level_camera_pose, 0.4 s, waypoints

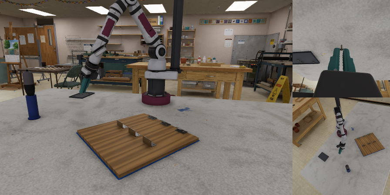R -327 207 902, -45 86 24, -48 0 -88, 6. Camera 295, 0 26 97, 100 -2 0
R418552476455586524452500412006

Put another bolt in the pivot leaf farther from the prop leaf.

R444552443425565515479498402004
